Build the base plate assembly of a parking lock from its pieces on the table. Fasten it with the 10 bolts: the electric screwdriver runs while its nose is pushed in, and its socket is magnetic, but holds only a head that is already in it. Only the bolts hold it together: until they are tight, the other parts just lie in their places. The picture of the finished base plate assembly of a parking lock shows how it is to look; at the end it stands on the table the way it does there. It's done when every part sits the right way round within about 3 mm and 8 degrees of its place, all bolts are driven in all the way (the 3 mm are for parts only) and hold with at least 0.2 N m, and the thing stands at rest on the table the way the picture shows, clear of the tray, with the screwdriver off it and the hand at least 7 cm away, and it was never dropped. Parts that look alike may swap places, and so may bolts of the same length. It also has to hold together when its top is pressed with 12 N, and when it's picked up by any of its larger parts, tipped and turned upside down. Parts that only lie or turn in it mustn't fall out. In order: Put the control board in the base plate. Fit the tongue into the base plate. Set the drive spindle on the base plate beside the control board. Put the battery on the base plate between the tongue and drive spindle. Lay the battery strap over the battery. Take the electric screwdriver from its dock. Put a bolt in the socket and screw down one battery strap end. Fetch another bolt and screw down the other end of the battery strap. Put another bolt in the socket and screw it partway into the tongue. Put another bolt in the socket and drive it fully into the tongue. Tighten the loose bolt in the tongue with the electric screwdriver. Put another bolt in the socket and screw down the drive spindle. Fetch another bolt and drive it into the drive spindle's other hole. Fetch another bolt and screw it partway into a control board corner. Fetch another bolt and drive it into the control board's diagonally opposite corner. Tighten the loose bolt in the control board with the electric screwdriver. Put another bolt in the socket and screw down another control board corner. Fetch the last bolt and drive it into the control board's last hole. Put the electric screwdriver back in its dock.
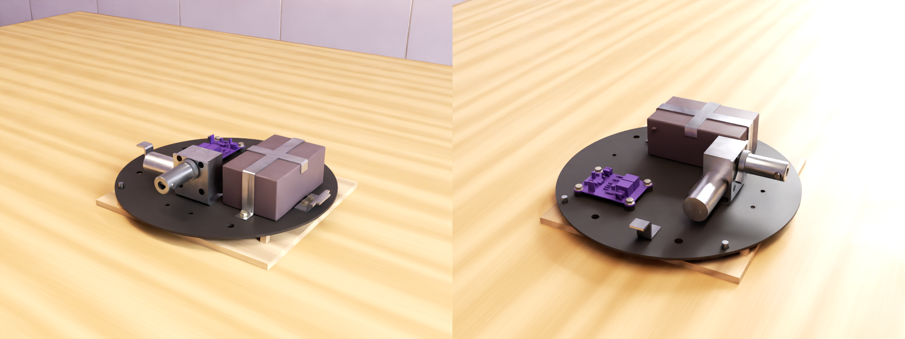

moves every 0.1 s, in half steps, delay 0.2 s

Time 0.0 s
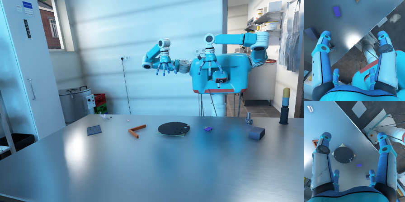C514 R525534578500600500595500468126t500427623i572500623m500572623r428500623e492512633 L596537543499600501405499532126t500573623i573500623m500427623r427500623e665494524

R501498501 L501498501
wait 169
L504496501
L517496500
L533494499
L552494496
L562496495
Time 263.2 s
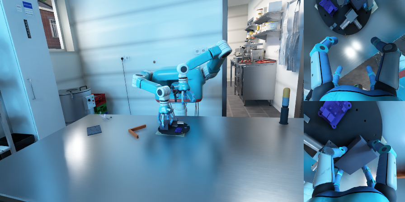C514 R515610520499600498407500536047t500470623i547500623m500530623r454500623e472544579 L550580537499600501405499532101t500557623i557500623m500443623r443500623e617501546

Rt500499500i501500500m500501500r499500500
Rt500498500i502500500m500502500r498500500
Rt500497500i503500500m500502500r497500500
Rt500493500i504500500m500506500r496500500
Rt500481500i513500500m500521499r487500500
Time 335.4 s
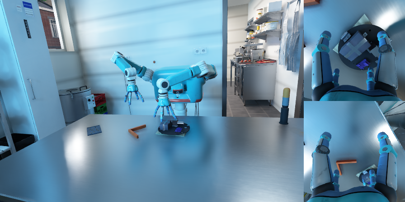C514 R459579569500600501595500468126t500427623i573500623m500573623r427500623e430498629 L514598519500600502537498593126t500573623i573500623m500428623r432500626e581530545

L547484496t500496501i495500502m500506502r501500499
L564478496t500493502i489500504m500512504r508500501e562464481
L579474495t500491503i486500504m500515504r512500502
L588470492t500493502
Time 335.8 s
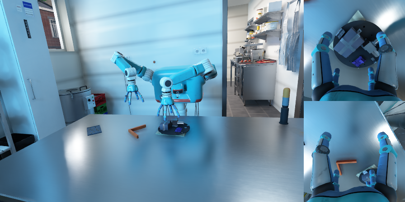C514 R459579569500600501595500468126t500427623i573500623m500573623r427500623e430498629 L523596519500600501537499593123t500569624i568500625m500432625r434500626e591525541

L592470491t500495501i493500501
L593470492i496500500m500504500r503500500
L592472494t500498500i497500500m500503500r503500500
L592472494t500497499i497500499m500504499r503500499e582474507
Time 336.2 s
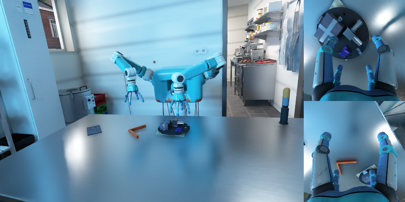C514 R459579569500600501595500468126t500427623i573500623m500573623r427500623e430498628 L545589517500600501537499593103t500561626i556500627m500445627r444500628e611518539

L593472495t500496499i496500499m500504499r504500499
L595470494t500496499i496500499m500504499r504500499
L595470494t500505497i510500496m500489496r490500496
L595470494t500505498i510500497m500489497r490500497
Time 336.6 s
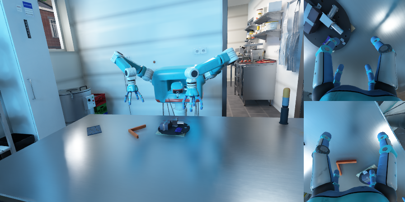C514 R459579569500600501595500468126t500427623i573500623m500573623r427500623e430498628 L563584515500600501537499593095t500557626i552500626m500449626r448500627e630513541

L595468494t500504498r491500497e577486531
L593466492t500499500i502500499m500498499r498500499
L593466492r500500499
L592468491t500497500
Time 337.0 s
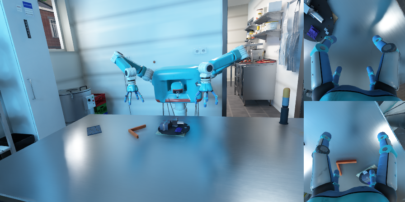C514 R459579569500600501595500468126t500427623i573500623m500573623r427500623e430498628 L584578513500600501537499593109t500561623i561500624m500439624r439500624e648511548

L591470492t500496500i498500500m500502500r502500500
L592470497t500491500i492500501m500508501r508500501
L595470497t500489500i487500501m500513501r513500501
L595472497r511500501e550502546
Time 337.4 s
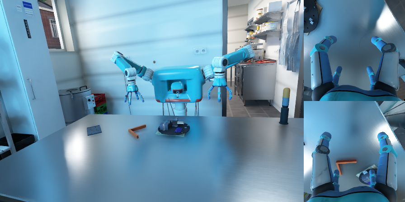C514 R459579569500600501595500468126t500427623i573500623m500573623r427500623e430498628 L605572512500600501537499593101t500556624i558500624m500442624r442500624e663512556

L595472497t500494499i491500500m500509500r509500500
L595468497t500495500i493500500m500507500r507500500
L596468495t500506500i506500499m500494499r494500499
L593470492t500506500i506500499m500494499r494500499
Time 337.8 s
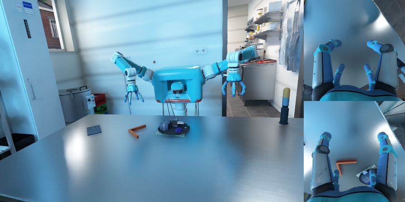C514 R459579569500600501595500468126t500427623i573500623m500573623r427500623e430498629 L626566511500600501537499593078t500546623i546500624m500454624r454500624e674513566

L591470492499496499500
L591472492499492499500t500500499i501500499m500499499r500500499
L592478494501482499500t500496500i495500500m500505500r505500500
L592484494501468499500t500491500i489500500m500511500r511500500
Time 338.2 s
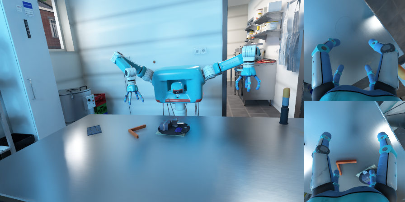C514 R459579569500600501595500468126t500427623i573500623m500573623r427500623e430498629 L646560509500600501534499594089t500551623i551500623m500449623r449500623e680516573

L592488494499454499500t500489500i486500499m500514499r514500499
L592492494499442499500t500491500i488500499m500513499r512500499
L589498494499438499500t500502500i504500500m500496500r496500500
L586500494499438499500t500501500i503500500m500496500r496500500
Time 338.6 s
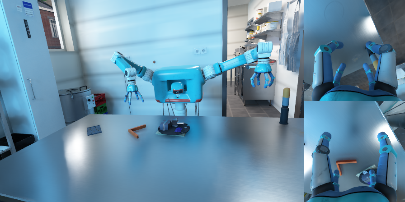C514 R460579569500600501595500468126t500427623i573500623m500573623r427500623e430498629 L669558507500600501496499600064t500540623i538500623m500463623r463500623e683518577

L586500494499438499500t500504500i506500500m500493500r494500500
L585498492499438499500t500499500i501500500m500499500r499500500
L579502492501444499500t500499500e492494489
L571506492501450499500t500499500
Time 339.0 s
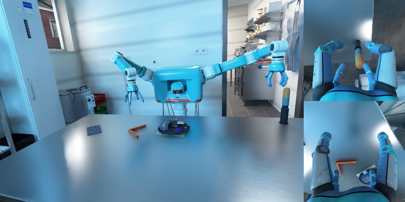C514 R460579569500600501595500468126t500427623i573500623m500573623r427500623e430498629 L686559506500600501456499590073t500543623i543500623m500457623r457500623e684519577

L547508496499466499500
L523516500499484499500
L507512501
L501504501
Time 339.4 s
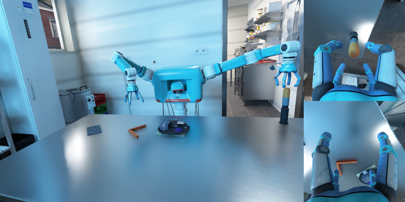C514 R460579569500600501595500468126t500427623i573500623m500573623r427500623e430498628 L697562505500600501433499575072t500542623i543500623m500457623r457500623e683519575

hold
hold
hold
hold
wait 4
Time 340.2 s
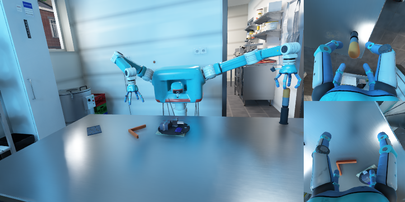C514 R459579569500600501595500468126t500427623i573500623m500573623r427500623e430498629 L697563504500600501434500575072t500542623i543500623m500457623r457500623e683519576

hold
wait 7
L500500500
L501512501
L501524501t500497500i496500500m500503500r504500500
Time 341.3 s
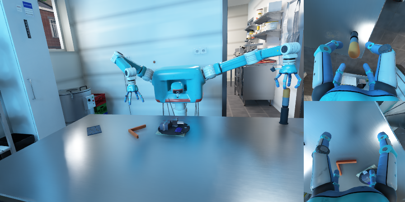C514 R459579569500600501595500468126t500427623i573500623m500573623r427500623e430498628 L697563504500600501434500575072t500542623i543500623m500457623r457500623e683519575

L504538501t500492499i489500499m500511499r511500499
L503548500t500483496i476500494m500524494r524500494
L501552501t500472490i462500484m500538484r538500484
L501548501t500472489i464500482m500536482r536500482
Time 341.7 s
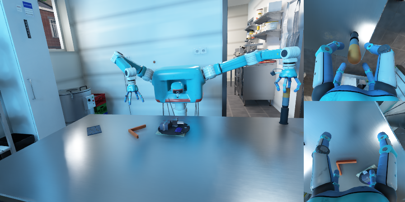C514 R460579569500600501595500468126t500427623i573500623m500573623r427500623e430498629 L697572504500600501434500575054t500534622i533500622m500467622r467500622e684521576

L501540501t500507504i511500505m500488505r489500505
L503546503t500512506i515500508m500483508r485500508
L506554500t500514505i518500507m500480508r482500508
L501524499t500506502i509500503m500490503r491500503
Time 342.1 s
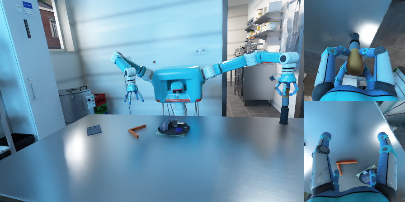C514 R459580569500600501595500468126t500427623i573500623m500573623r427500623e430498628 L697581505500600501434500575041t500528622i527500622m500474621r473500621e684522576

Lt500500499i501500500m500499500r499500500
L500496503t500498499i497500499m500503499r503500499
Lt500498499r503500499
Lt500495500i493500499m500506499r507500499
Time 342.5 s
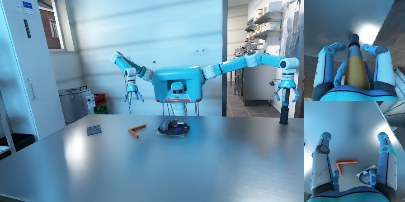C514 R460579569500600501595500468126t500427623i573500623m500573623r427500623e430498629 L697584504500600501434500575055t500533623i535500624m500465624r465500624e684523576

hold
Lt500495500m500505500r506500500
Lt500495500i495500500m500505500r505500500
Lt500495500i495500500m500505500r505500500
